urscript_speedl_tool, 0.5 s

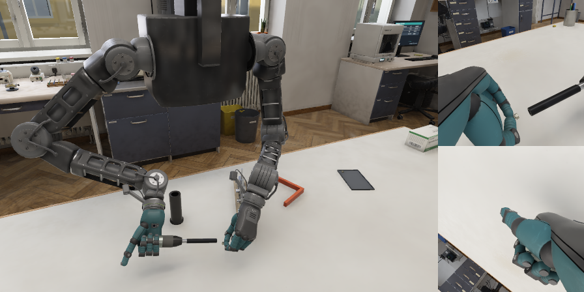R -173 562 483, 22 -17 -96, -14 97 -20, 0, tips 64 96 80, 22 33 65, 5 30 59, -11 30 63. L 27 619 574, -52 85 -5, -4 4 100, 0, tips 17 -40 107, 19 -54 107, 7 -44 68, -10 -41 60. Base. Camera 685, 1 46 89, 100 -1 0

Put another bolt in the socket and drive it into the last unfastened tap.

speedl(in_tool([0.000, 0.000, 0.000, 0.00, 0.00, 0.00]), a=5) # right
rq_move(255) # right
set_thumb([0.000, 0.000, 0.000]) # right
set_index([0.000, 0.000, 0.000]) # right
set_middle([0.000, 0.000, 0.000]) # right
set_ring([0.000, 0.000, 0.000]) # right
speedl(in_tool([0.007, 0.005, -0.003, 0.16, -0.05, 0.06]), a=5) # left
rq_move(255) # left
set_thumb([0.000, 0.000, 0.000]) # left
set_index([0.000, 0.000, 0.000]) # left
set_middle([0.000, 0.000, 0.000]) # left
set_ring([0.000, 0.000, 0.000]) # left
set_base([0.000, 0.000, 0.000])
